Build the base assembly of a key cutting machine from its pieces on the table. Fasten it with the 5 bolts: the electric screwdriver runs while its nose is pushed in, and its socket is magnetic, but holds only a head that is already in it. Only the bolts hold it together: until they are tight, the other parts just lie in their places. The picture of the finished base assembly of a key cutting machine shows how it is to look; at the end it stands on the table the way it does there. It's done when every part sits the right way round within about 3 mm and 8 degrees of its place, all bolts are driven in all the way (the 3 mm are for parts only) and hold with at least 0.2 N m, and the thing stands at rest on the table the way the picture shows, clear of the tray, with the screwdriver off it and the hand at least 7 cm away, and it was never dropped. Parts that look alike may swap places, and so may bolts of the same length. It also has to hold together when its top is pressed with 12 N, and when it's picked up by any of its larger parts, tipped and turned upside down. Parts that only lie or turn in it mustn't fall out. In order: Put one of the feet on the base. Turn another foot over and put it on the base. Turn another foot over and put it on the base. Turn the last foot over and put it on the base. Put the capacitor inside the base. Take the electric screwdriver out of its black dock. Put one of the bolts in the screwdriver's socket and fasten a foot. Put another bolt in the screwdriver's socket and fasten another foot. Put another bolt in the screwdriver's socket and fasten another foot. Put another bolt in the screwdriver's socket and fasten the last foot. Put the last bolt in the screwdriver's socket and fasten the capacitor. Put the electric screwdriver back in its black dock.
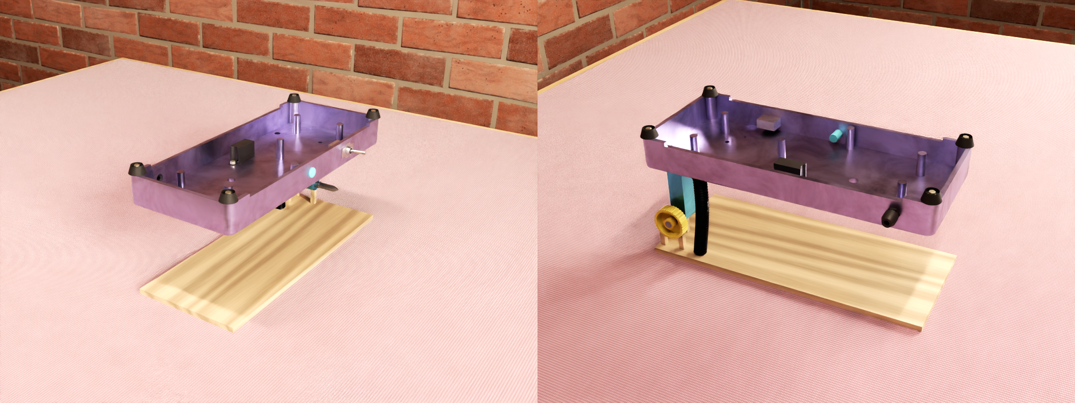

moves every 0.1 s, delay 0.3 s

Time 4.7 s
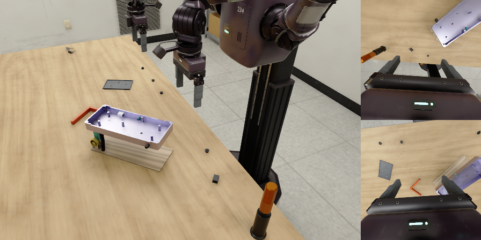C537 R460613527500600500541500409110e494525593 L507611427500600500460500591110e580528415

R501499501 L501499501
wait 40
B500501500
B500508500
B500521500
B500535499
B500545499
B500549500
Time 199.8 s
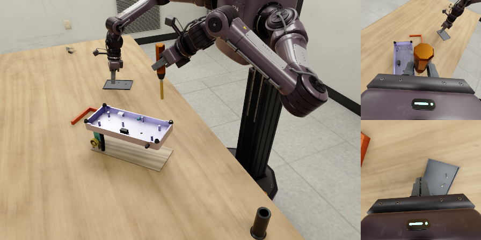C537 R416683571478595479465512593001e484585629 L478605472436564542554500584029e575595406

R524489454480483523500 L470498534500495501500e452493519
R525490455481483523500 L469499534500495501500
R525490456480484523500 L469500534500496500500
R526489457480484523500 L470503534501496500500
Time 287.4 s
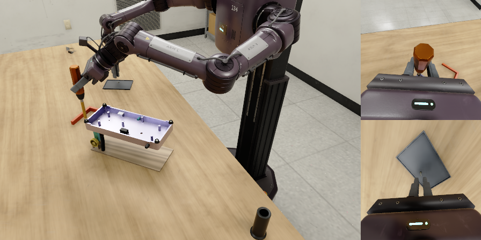C537 R415686595500600500442500419010e480592622 L411623459424564491489500599029e531594430

hold
L502499499
hold
hold
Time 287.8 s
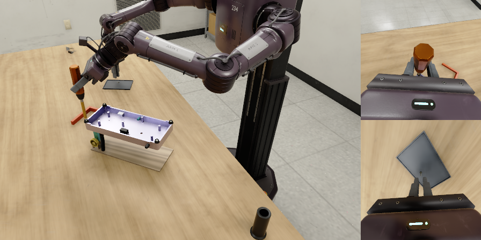C537 R415686595500600500442500419010e480592621 L411623459424564491489501599029e531594430

hold
hold
hold
hold
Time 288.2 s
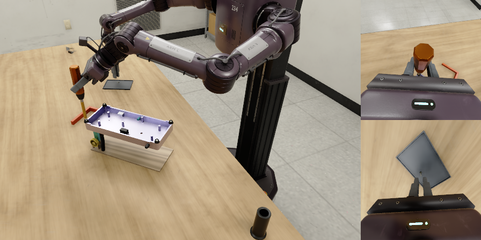C537 R415686595500600500442500419010e480592621 L411623459424564491489500599029e531594430

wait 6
L501499500
L501498500
L502497500
L502497500
L501497500
L501498500
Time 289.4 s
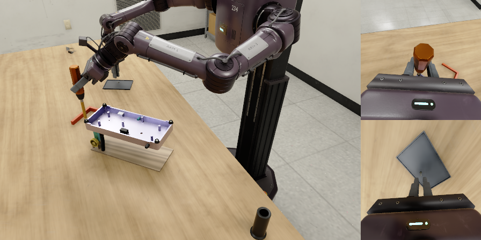C537 R415686595500600500442500419010e480592622 L410623459424564491489500599029e531594430

hold
L503499500
L503500499
L502500499
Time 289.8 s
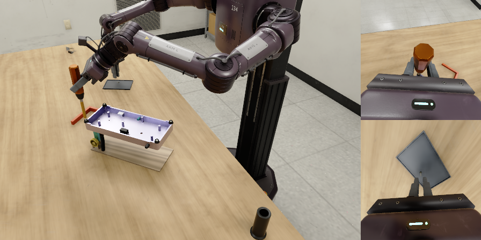C537 R415686595500600500442500419010e480592622 L410622459424564491489500599029e531594431

hold
L501499500
L502499500
L502499500
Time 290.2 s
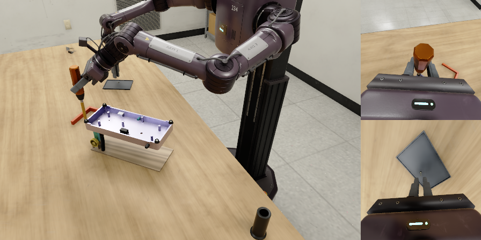C537 R415686595500600500442500419010e480592622 L410623459424564491489500599029e531594430

L502500499
hold
L502499500
hold
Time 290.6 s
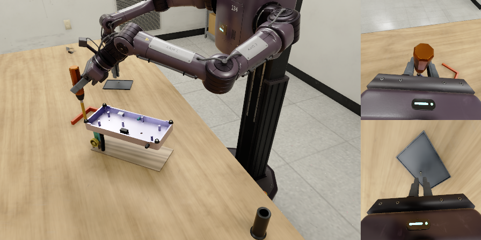C537 R415686595500600500442500419010e480592622 L410624459424564491489500599029e531594431

hold
hold
hold
hold
L503498500
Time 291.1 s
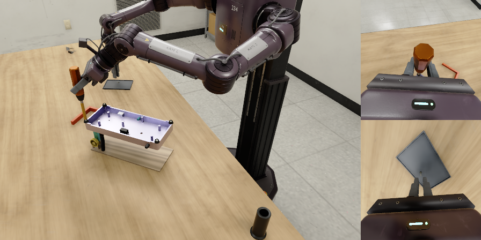C537 R415686595500600500442500419010e480592622 L410624459424564491489500599029e531594431

L504498500
L504499500
hold
L503499500
hold
L502499500
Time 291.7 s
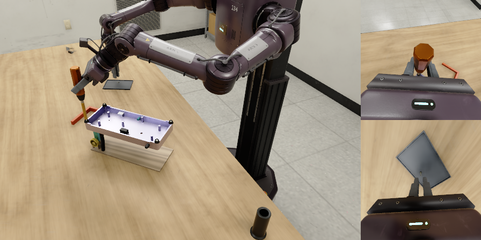C537 R415686595500600500442500419010e480592622 L411624459424564491489500599029e531594430

hold
L502500499
L502500499
hold
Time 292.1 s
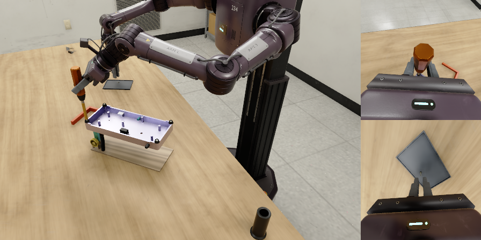C537 R415686595500600500442500419010e480592622 L411624459424564491489500599029e531595430

L502501499
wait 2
L501502500
L502499499500500500500
L502498500
hold
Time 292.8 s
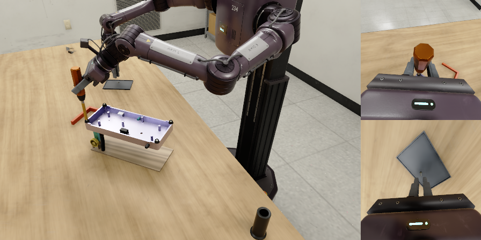C537 R415686595500600500442500419010e480592621 L411624459424564491489500599029e531595430

hold
hold
hold
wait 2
L501498499
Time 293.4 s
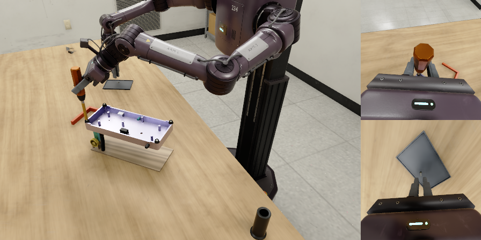C537 R415686595500600500442500419010e480592622 L411624459424564491489500599029e531595430

L501497499
hold
L501497500
hold
L502498499
L502499499
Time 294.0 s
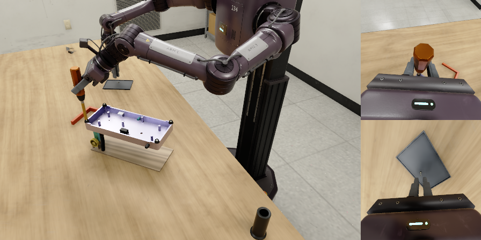C537 R414686595500600500442500419010e480592622 L410624459424564492489500599029e531595430

L502500500
L502500500
hold
L502499500
L502500500
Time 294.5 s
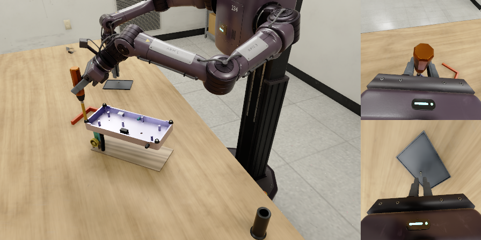C537 R415686595500600500442500419010e480592622 L410624459424564491489500599029e531595430

hold
L502501500
hold
L502502499
L501503499
L502499500500500500500
L501498500
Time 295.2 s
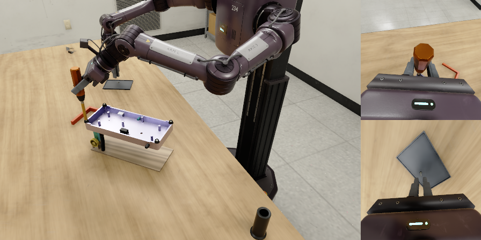C537 R415685595500600500442500419010e480592621 L411624459423564491489501599029e531595430

L501499499
hold
hold
hold
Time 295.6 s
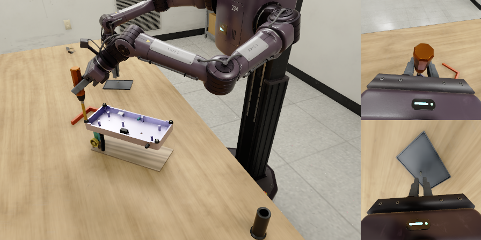C537 R415686595500600500442500419010e480592621 L410624459424564491489501599029e531595430

hold
L501500500
L501501500
L502503500
L501504499501500500500
L501504499
hold
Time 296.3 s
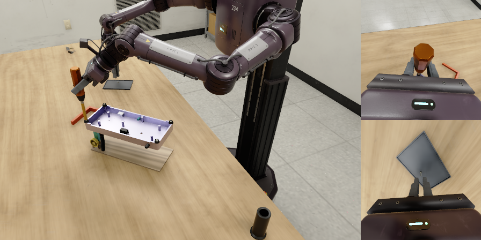C537 R415685595500600500442500419010e480592621 L410624459424564491489501599029e531595431

hold
L501504500
hold
L502504500
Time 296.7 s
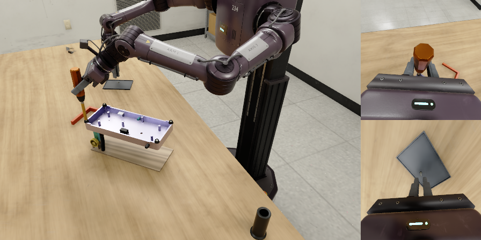C537 R415685595500600500442500419010e479592621 L410625459424564491489500599029e531595430

L502505500
hold
hold
L501504500
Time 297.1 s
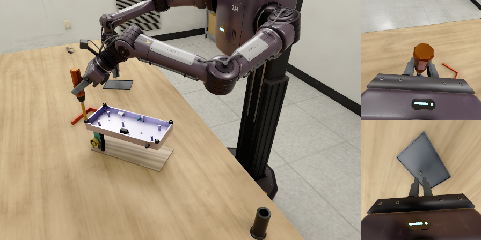C537 R415685595500600500442500419010e479592621 L411625459424564491489500599029e531595430

L501505500
hold
hold
hold
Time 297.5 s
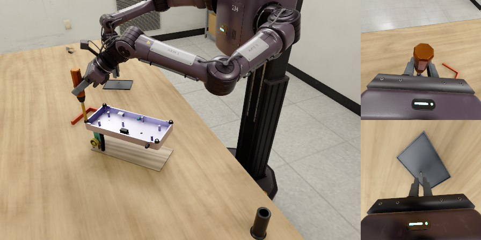C537 R415685595500600500442500419010e479592621 L411625459423564491489500599029e531596430

L501505500
hold
hold
L501505500
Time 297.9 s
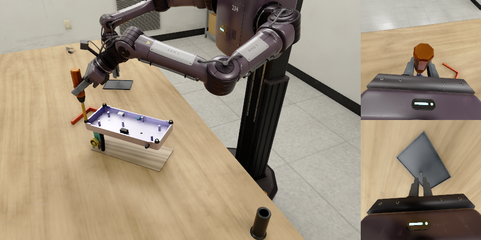C537 R415685595500600500442500419010e479592621 L411626459424564491489500599029e531596430

hold
hold
L501505500
hold
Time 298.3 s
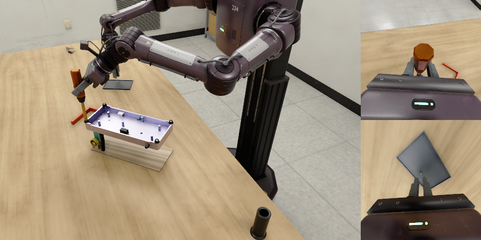C537 R415685595500600500442500419010e479592621 L410626459424564491489500599029e531596431

hold
L502505500
hold
hold
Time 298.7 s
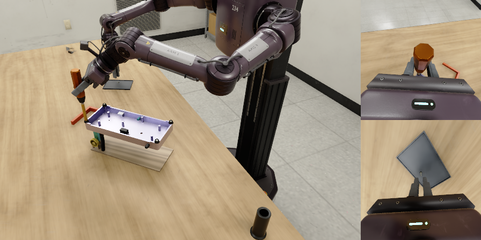C537 R415685595500600500442500419010e479592621 L410626459424564491489500599029e531596431

L501505500
hold
hold
hold
